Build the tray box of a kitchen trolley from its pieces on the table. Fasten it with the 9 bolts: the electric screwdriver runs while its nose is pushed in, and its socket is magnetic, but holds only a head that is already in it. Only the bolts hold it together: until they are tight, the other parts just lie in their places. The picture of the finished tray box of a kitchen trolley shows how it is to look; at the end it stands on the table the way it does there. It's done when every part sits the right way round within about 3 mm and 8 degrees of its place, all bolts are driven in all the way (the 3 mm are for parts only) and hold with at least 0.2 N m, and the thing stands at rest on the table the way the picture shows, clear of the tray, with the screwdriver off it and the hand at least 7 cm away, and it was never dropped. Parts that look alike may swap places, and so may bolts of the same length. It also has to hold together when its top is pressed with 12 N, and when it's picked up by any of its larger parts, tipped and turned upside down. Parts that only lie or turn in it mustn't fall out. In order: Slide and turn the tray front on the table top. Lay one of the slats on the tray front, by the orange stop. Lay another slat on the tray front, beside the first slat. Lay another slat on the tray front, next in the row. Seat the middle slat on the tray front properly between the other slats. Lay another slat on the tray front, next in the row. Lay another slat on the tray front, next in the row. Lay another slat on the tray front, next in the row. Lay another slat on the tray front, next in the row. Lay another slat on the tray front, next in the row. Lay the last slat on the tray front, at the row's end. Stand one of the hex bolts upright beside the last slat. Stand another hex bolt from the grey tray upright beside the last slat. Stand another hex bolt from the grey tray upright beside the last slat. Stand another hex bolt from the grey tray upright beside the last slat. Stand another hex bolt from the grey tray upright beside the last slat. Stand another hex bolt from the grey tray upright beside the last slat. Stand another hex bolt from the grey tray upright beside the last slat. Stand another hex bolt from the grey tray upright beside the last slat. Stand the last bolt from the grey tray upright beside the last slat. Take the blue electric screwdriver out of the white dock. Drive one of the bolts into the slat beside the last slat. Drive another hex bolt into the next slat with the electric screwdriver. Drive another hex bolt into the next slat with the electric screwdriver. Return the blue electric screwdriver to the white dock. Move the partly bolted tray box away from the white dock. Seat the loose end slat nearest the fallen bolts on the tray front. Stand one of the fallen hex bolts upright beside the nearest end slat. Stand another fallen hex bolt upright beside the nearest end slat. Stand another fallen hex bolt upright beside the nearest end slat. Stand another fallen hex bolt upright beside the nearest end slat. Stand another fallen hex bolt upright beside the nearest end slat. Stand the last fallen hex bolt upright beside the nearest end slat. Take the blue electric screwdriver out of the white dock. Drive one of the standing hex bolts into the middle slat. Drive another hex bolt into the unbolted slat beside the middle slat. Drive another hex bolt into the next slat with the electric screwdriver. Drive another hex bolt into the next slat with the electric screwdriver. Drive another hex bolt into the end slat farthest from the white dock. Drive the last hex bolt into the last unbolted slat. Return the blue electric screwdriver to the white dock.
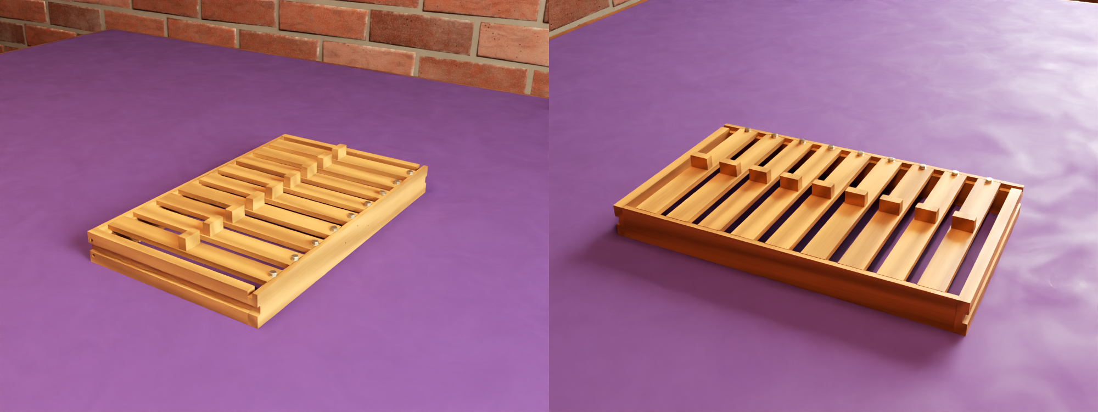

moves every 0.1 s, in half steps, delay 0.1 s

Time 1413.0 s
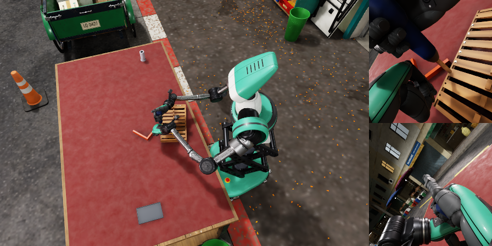C555 R459840487519492402402494482000t567594580i522545582m505539578r488537572l471544574e553866562 L455880486500600501583500444000t521456580i517453624m506457574r491460566l477461560e532844411

hold
hold
hold
hold
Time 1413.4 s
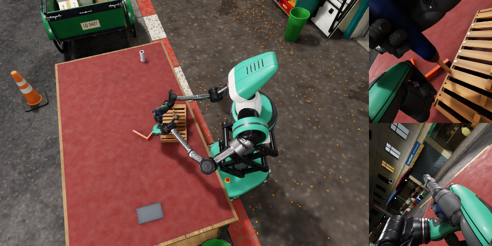C555 R459840487519492402402494482000t567594580i522545582m505539578r488537572l471544574e553866562 L455880486500600501583500444000t521456580i517453624m506457574r491460566l477461560e532844411

hold
hold
hold
hold
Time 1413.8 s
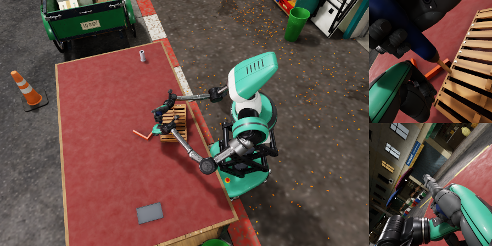C555 R459841487519492402402494482000t567594580i522545582m505539578r488537572l471544574e553866562 L455880486500600501583500444000t521456580i517453624m506457574r491460566l477461560e532844411

hold
Re510516453
hold
R501508497
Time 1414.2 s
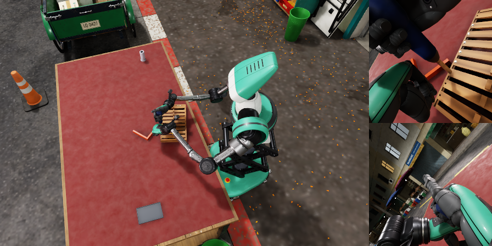C555 R459840487519492402402494482000t567594580i522545582m505539578r488537572l471544574e553868558 L455880486500600500583500444000t521456580i517453624m506457574r491460566l477461560e532844411

hold
R500508500
hold
hold
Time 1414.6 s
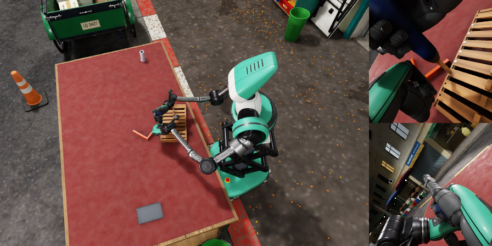C555 R459841487518492402402494482000t567594580i522545582m505539578r488537572l471544574e554868556 L455880486500600501583500444000t521456580i517453624m506457574r491460566l477461560e532844411

hold
R500508500
hold
hold
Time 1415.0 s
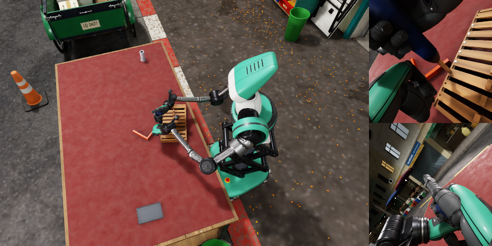C555 R459841487518492402402494482000t567594580i522545582m505539578r488537572l471544574e554868556 L455880486500600501583500444000t521456580i517453624m506457574r491460566l477461560e532844411

hold
R500508500
hold
hold
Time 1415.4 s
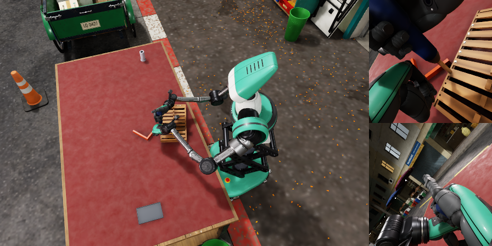C555 R459841487518492402402494482000t567594580i522545582m505539578r488537572l471544574e554868556 L455880486500600501583500444000t521456580i517453624m506457574r491460566l477461560e532844411

hold
R499508498
Ri500500495r500501496
R498508501i500500495m500502493r500501495l500500499
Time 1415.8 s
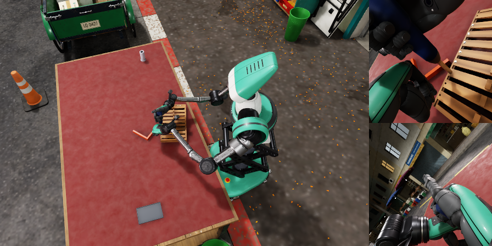C555 R459841487519492402402494481000t567594580i522544581m505538577r488536571l471543574e554868556 L455880486500600501583500444000t521456580i517453624m506457574r491460566l477461560e532844411

Rr500501495
hold
hold
hold
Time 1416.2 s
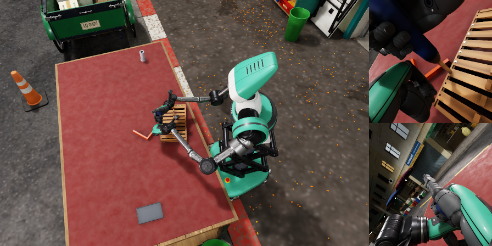C555 R459841487519492402402494482000t567594580i522545582m505538577r488536571l471544574e554868556 L455880486500600501583500444000t521456580i517453624m506457574r491460566l477461560e532844411

R500510500
hold
hold
hold
hold
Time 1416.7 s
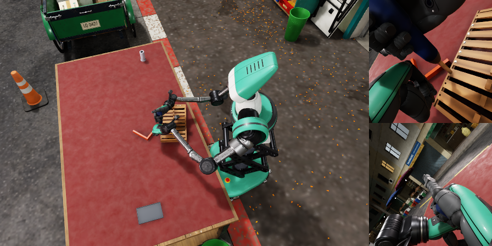C555 R459842487519492402402494482000t567594580i522545582m505538577r488536571l471544574e554868556 L455880486500600501583500444000t521456580i517453624m506457574r491460566l477461560e532844411

hold
Re507506468 Le498492497
hold
R499508498
Re500500504
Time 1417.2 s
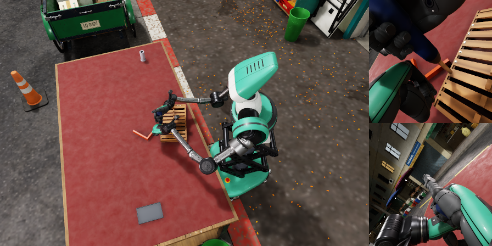C555 R459842487518492402402493482000t567594580i522544582m505538577r488536571l471543574e555869552 L455880486500600501583500444000t521456580i517453624m506457574r491460566l477461560e531843410

R498504501e498500513
R497502502
R494500506e495496512
R490496510495500496500e491492517
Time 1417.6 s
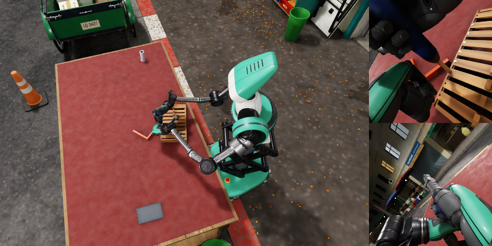C555 R459841487518492402402494482000t567594580i522545582m505538577r488536571l471543574e554869555 L455880486500600501583500444000t521456580i517453624m506457574r491460566l477461560e531844410

R481494520491500492500e488490516
R471496530481500483500e484488516 L500500500
R464496537475500477500e481484520
R460500542474500476500e478480522
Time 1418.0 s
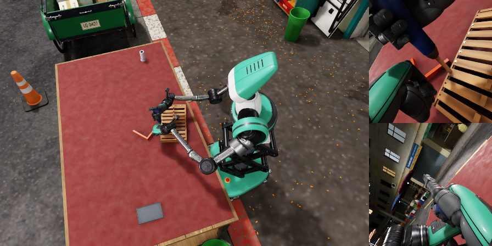C555 R454839492517481403402502482000t567594580i522544582m505538577r488536571l471543574e552866558 L455880486500600501583500444000t521456580i517453624m506457574r491460566l477461560e531843410

R459502540476500475500e479482516
R463504535476500475500
R471498526480500481500
R482490517490500490500
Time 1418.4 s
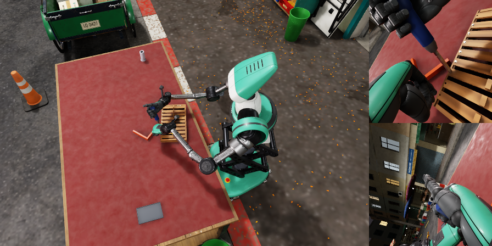C555 R445839500512461409403516480000t567594580i522544582m505538577r488536571l471543574e547863561 L455880486500600501583500444000t521456580i517453624m506457574r491460566l477461560e531843410

R493480511
R504476507
R516476512501500502500
R531480526506500506500
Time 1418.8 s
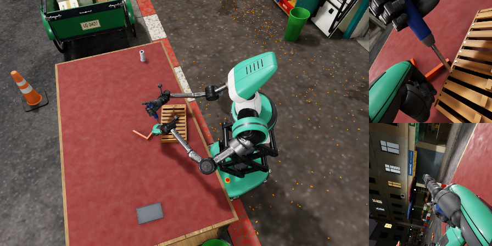C555 R444835502511458410404518480000t567594580i522544582m505538577r488536571l471543574e546862562 L455880486500600501583500444000t521456580i517453624m506457574r491460566l477461560e531843410

R546484543510502510500 L503500501
R563488556512500514500 L505500504
R575490565514498517500 L508498514
R578492568516498516500 L517498529
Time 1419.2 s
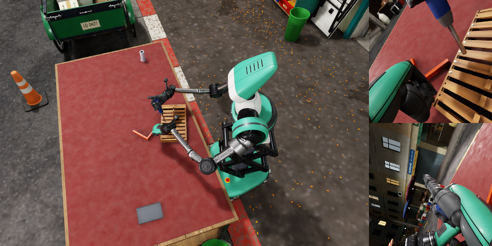C555 R455833512513466407402512482000t567594580i522544582m505538577r488536571l471543574e554865570 L455880487500600501583500444000t521456580i517453624m506457574r491460566l477461560e531844410

R578492568516498516500 L526498545
R577494569514498517500 L534500563
R576494567515498519500 L542500577
R573494566515498519500 L547500586
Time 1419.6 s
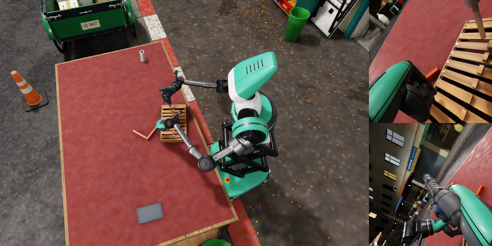C555 R472832527517479404402503483000t567594580i522544582m505538577r488536571l471543574e568866582 L461880498500600501583500444000t521456580i517453624m506457574r491460566l477461560e530845415

R566496559513498515500 L548500588
R552500546511498512500 L549500589
R534506531507498508500 L548500588e491502561
R519508517 L548500588499502498500
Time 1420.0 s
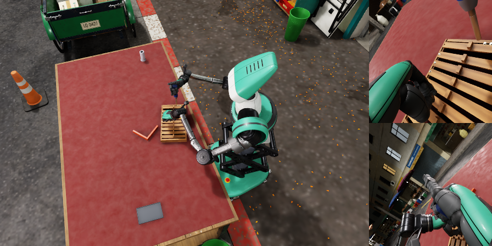C555 R485832538518490402402495482000t567594580i522544581m505538577r488536571l471543574e580866589 L472880517500600500583500444000t521456580i517453624m506457574r491460566l477461560e529848426

R507506508501498502500 L545500582
R502502503 L539500572
L530498556
L522498538
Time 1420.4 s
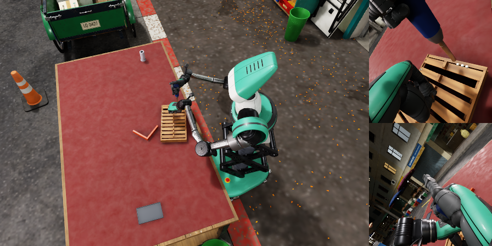C555 R486834540519490402402494482000t567594580i522544581m505538577r488536571l471543574e582866589 L480880534501600500583499444000t521456580i517453624m506457574r491460566l477461560e528848440

L512498521
hold
L503500501
hold
hold
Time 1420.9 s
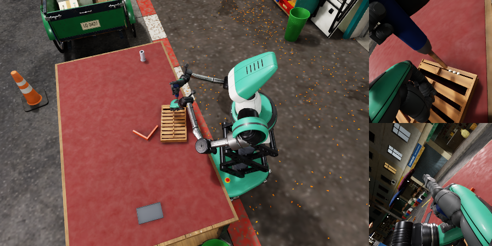C555 R486834540519490402402494481000t567594580i522544581m505538577r488536571l471543574e582866589 L483880538501600500583499444000t521456580i517453624m506457574r491460566l477461560e528848444

L500498500
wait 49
R500506500
R498514501
R498520501
R500520500
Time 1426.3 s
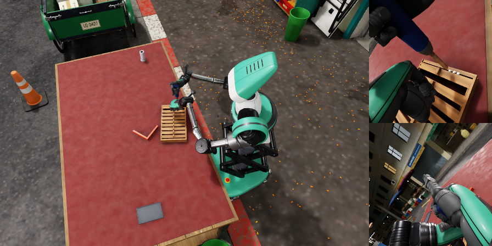C555 R486835540519490402402494482000t567594580i522544581m505538577r488536571l471543574e582866589 L483880538501600500583499444000t521456580i517453624m506457574r491460566l477461560e528848444

R500516500
R500508500
R500504500
R502504499
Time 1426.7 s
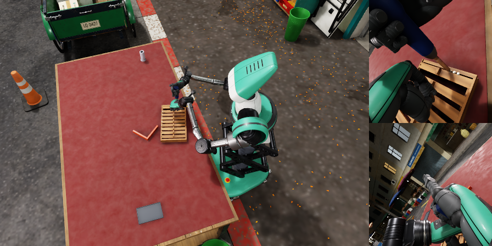C555 R486839540519490402402494481000t567594580i522544581m505538577r488536571l471543574e582867588 L483880538501600500583499444000t521456580i517453624m506457574r491460566l477461560e528848444

R502504499
R502504499
hold
hold
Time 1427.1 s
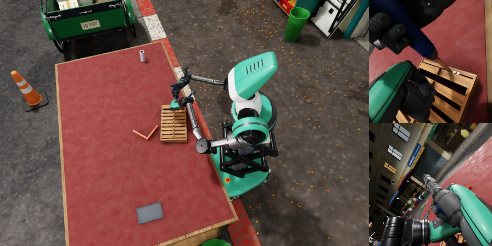C555 R486840540519491402402493481000t567594580i522544581m505538577r488536571l471543574e582867588 L483880538501600500583499444000t521456580i517453624m506457574r491460566l477461560e528848444

hold
hold
hold
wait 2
R500504500
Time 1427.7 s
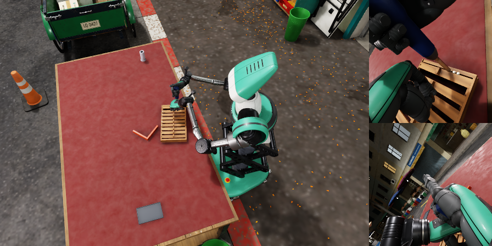C555 R486840540519491402402493481000t567594580i522544581m505538577r488536571l471543574e582867588 L483880538501600500583499444000t521456580i517453624m506457574r491460566l477461560e528848444

R499506498
R501508497
R501508497
R500508500
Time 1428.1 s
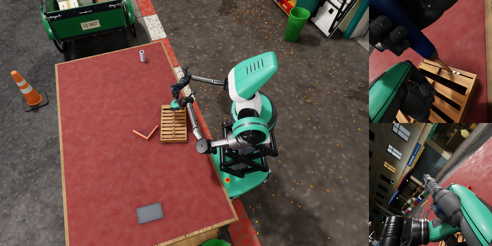C555 R486840540519491402402493481000t567594580i522544581m505538577r488536571l471543574e582867587 L483880538501600500583499444000t521456580i517453624m506457574r491460566l477461560e528848444

hold
hold
hold
R498500501
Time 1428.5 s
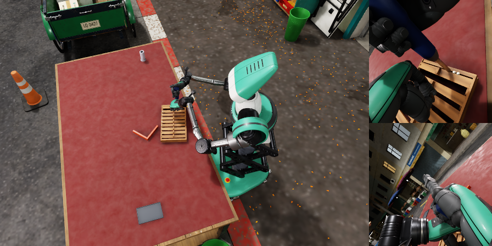C555 R486841539519492402402493481000t567594580i522544581m505538577r488536571l471543574e583867587 L483880538501600500583499444000t521456580i517453624m506457574r491460566l477461560e528848444

R499496503
R499496503
hold
hold
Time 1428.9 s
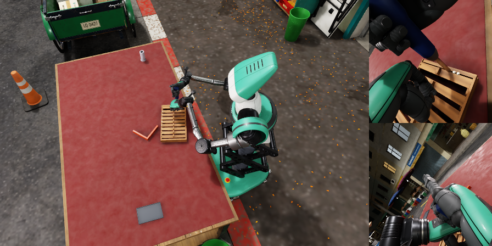C555 R486840540519491402402494481000t567594580i522544581m505538577r488536571l471543574e582867587 L483880538501600500583499444000t521456580i517453624m506457574r491460566l477461560e528848444

hold
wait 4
R501494502
R501492502
R503488501
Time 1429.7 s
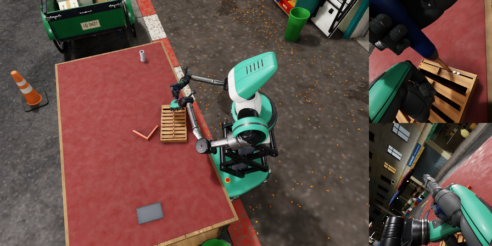C555 R486840540519490402402494481000t567594580i522544581m505538577r488536571l471543574e582867587 L483880538501600500583499444000t521456580i517453624m506457574r491460566l477461560e528848444

R503486501
R500484500
R500484500
R502484499503500501500
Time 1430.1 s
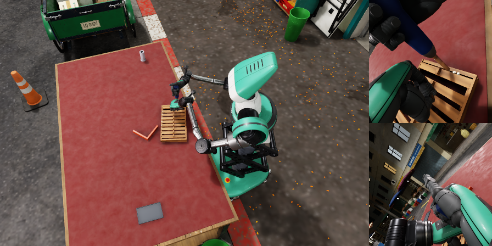C555 R486837540519490402402494481000t567594580i522544581m505538577r488536571l471543574e582867588 L483880538501600500583499444000t521456580i517453624m506457574r491460566l477461560e528848444

R500484500
R500482500
R502482499
R502484499
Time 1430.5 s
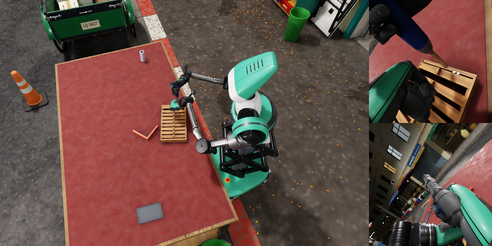C555 R486834540519491402402494482000t567594580i522544581m505538577r488536571l471543574e581866589 L483880538501600500583499444000t521456580i517453624m506457574r491460566l477461560e528848444

R500488500
hold
hold
hold
hold
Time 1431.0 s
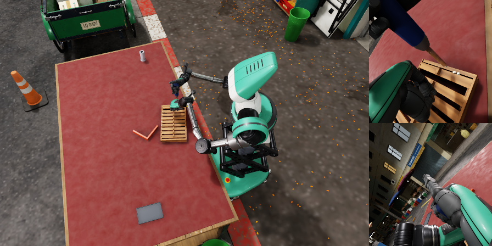C555 R486832540519491402402494481000t567594580i522544581m505538577r488536571l471543574e581865590 L483880538501600500583499444000t521456580i517453624m506457574r491460566l477461560e528848444

hold
hold
R502498499
hold
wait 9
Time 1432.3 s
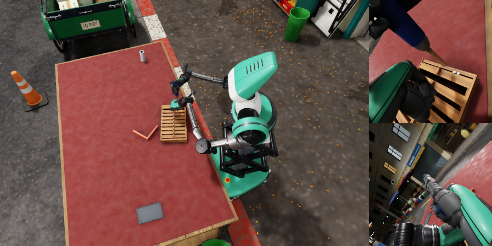C555 R486832540519491402402494481000t567594580i522544581m505538577r488536571l471543574e581865590 L483880538501600500583499444000t521456580i517453624m506457574r491460566l477461560e528848444

hold
hold
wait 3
R498498492 L498500492
R493496483 L492500482
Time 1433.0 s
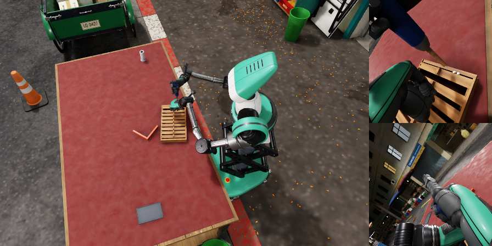C555 R486832540519491402402494481000t567594580i522544581m505538577r488536571l471543574e581865590 L483880538501600500583499443000t521456580i517453624m506457574r491460566l477461560e528848444

R484496465 L483498463
R477496449 L475498445
R470498432 L467500427e499498438
R465498419 L462498414501500502500
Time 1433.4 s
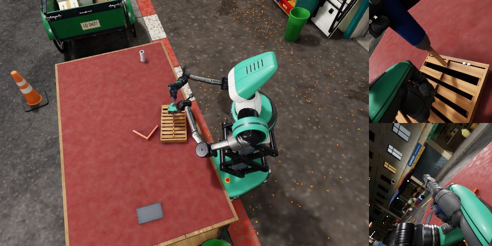C555 R482832532519490402402494481000t567594580i522544581m505538577r488536571l471543574e577866588 L478880529501600500582499443000t521456580i517453624m506457574r491460566l477461560e528848438

R462496411500502500500 L457496405
R463496408e454502469 L458498404
R462496411 L459500406
R461496412501502502500 L458502407
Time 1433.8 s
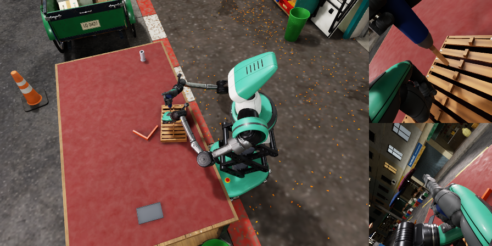C555 R474832512520490402402494481000t567594580i522544581m505538577r488536571l471543574e568867581 L469880508500600500583500444000t521456580i517453624m506457574r491460566l477461560e529848423

R461498412 L458500407
R460498410 L458500407e513482446
R462498414 L460498415
R466500421 L464496426
